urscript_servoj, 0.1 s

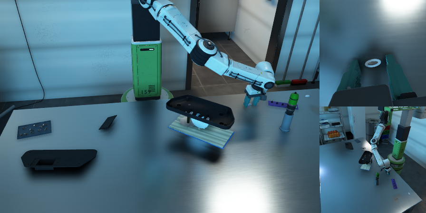R joints -30 60 -94 51 -98 72 74, 526 494 15, -24 -3 -97, -12 99 0, 42. Torso joints 494. Base. Camera 1741 -161 844, -83 12 -55, 14 99 0
servoj([-0.5212, 1.0488, -1.6378, 0.8964, -1.7019, 1.2647, 1.2993])
rq_move(141)
set_torso([0.494])
set_base([0.000, 0.000, 0.0000])

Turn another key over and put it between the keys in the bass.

servoj([-0.5143, 1.0568, -1.6501, 0.9254, -1.7206, 1.2570, 1.3293])
rq_move(133)
